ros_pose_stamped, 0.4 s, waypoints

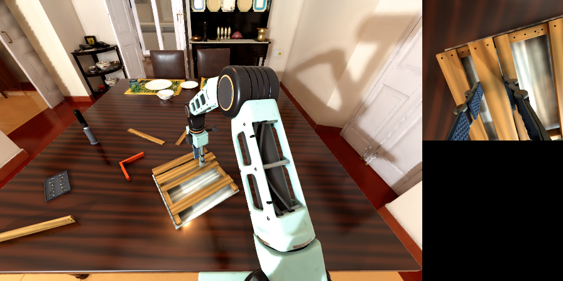R 565 191 84, 0 0 -100, -85 -52 0, 43. Base. Camera 4 135 690, 76 -1 -66, -1 -100 0
pose: {position: {x: 0.5648, y: 0.1906, z: 0.0838}, orientation: {x: 0.873, y: -0.488, z: 0.002, w: 0.002}}
gripper: {position: 0.0426}
base: {forward: 0.0000, left: 0.0000, turn_left: 0.000}

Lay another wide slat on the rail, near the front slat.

pose: {position: {x: 0.5646, y: 0.1899, z: 0.0769}, orientation: {x: 0.873, y: -0.488, z: 0.001, w: 0.001}}
gripper: {position: 0.0334}
